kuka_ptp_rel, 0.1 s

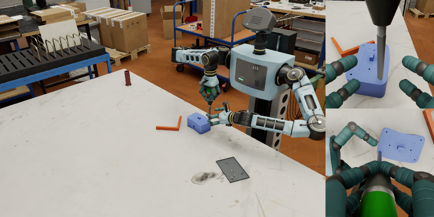R joints 99 31 -77 114 -77 102 -15, 373 -57 205, 1 1 -100, 17 -99 -1, 0, tips 20 -6 126, 19 5 126, -19 13 130, -19 -16 130. L joints 47 52 -71 123 -71 26 -143, 372 -42 105, 5 -95 -30, -100 -5 0, 54, tips 19 35 118, 19 -35 118, -19 -35 118, -19 35 118. Torso joints 581. Base. Camera 1353 833 929, -52 -69 -51, -78 63 -6

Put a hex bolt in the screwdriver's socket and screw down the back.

R: PTP_REL {A1 -1.54, A2 -0.55, A3 1.51, A4 -0.18, A5 -0.98, A6 1.24, A7 0.22}
L: PTP_REL {A1 0.06, A2 0.04, A3 -0.01, A4 0.09, A5 -0.07, A6 -0.02, A7 0.12}
L: GRIP(54.5)
